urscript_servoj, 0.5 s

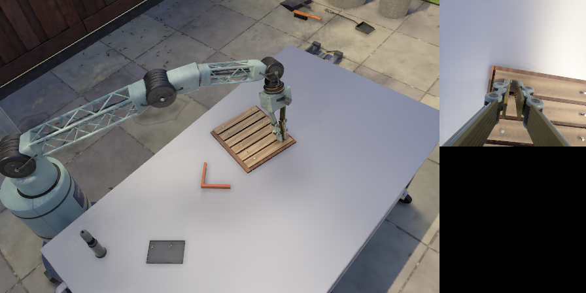R joints 3 73 30 -18 77 75, 1136 -167 49, 1 -31 -95, -96 -26 7, 12. Torso joints 10. Base. Camera 623 -1182 1404, 13 61 -78, 94 -33 -10
servoj([0.0583, 1.2702, 0.5155, -0.3147, 1.3354, 1.3046])
rq_move(238)
set_torso([0.010])
set_base([0.000, 0.000, 0.0000])

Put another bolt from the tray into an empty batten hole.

servoj([0.1444, 1.0549, 0.9621, -0.1885, 1.0915, 1.2951])
rq_move(223)
set_base([0.000, 0.000, -0.0001])
